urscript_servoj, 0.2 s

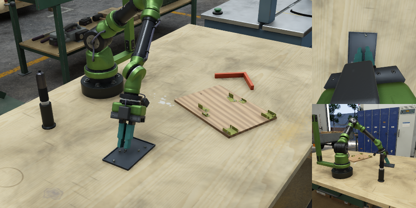R joints -16 47 -58 116 50 23 -7, 358 -288 796, 14 -46 -87, -96 -30 0, 11. Camera 1064 -1059 1503, -53 70 -48, 80 59 -2
servoj([-0.2785, 0.8224, -1.0052, 2.0230, 0.8641, 0.4092, -0.1291])
rq_move(225)

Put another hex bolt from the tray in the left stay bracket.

servoj([-0.3073, 0.8022, -0.9054, 2.1204, 1.0584, 0.0529, -0.0890])
